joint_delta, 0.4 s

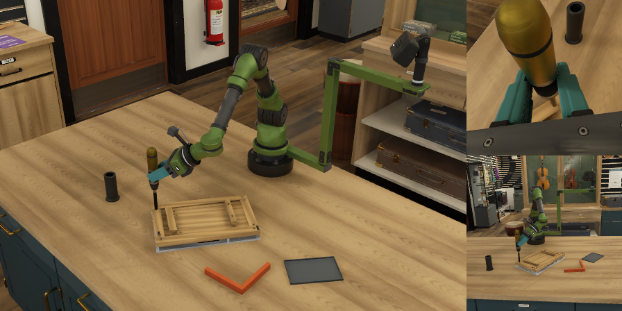R joints -19 28 -2 103 -88 68 -79, 500 -26 171, 44 -70 -57, -84 -54 1, 31. Camera 1329 1145 1051, -61 -61 -50, -71 70 0

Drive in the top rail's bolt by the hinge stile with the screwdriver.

R504502500504500491510469
